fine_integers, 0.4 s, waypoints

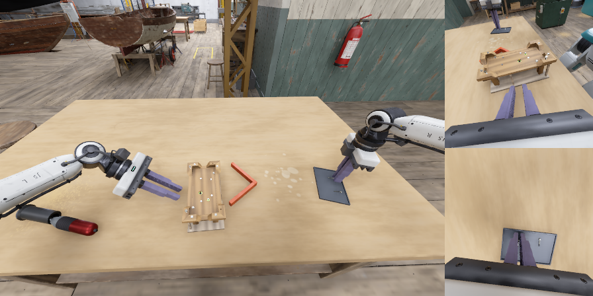R 502 -454 777, 0 0 -100, -95 31 0, 6. L 441 140 804, -7 -76 -65, -100 9 0, 20. Base. Camera 153 -3 1272, 73 -2 -68, -3 -100 0
50224,-45433,77651,18424,-25411,-23,597,44109,14024,80384,16174,-17655,7505,2030,0,0,0

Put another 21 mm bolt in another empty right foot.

50258,-44403,81146,19558,-24873,-241,0,44107,14042,80418,16176,-17658,7508,2030,-1,1,4
